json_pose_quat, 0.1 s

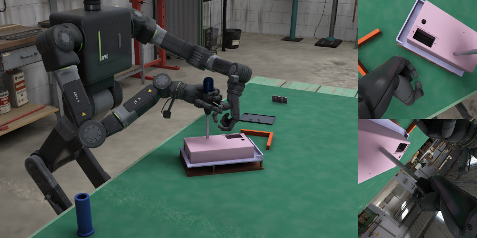R 526 -22 215, 86 -50 -8, 48 86 -17, 0, tips 16 49 122, 23 58 124, 6 52 124, -10 38 75, -22 36 73. L 448 138 84, -65 -42 -63, -72 9 69, 2, tips 18 -35 106, 18 -60 108, 7 -43 74, -10 -40 66, -21 -39 59. Base. Camera 1086 -1271 719, -46 81 -37, 87 49 -1
{"right": {"position": [0.526, -0.022, 0.215], "rotation": [0.637, 0.131, 0.725, -0.229], "gripper": 0.000, "thumb": [0.016, 0.049, 0.122], "index": [0.023, 0.058, 0.124], "middle": [0.006, 0.052, 0.124], "ring": [-0.010, 0.038, 0.075], "little": [-0.022, 0.036, 0.073]}, "left": {"position": [0.448, 0.138, 0.084], "rotation": [0.418, 0.667, -0.607, -0.110], "gripper": 0.002, "thumb": [0.018, -0.035, 0.106], "index": [0.018, -0.060, 0.108], "middle": [0.007, -0.043, 0.074], "ring": [-0.010, -0.040, 0.066], "little": [-0.021, -0.039, 0.059]}, "base": [0.000, 0.000, 0.000]}

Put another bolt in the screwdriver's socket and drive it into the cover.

{"right": {"position": [0.526, -0.022, 0.212], "rotation": [0.638, 0.129, 0.723, -0.232], "thumb": [0.016, 0.058, 0.118], "index": [0.022, 0.054, 0.123], "middle": [0.005, 0.047, 0.122], "ring": [-0.010, 0.040, 0.066], "little": [-0.021, 0.039, 0.060]}, "left": {"thumb": [0.018, -0.034, 0.107]}}
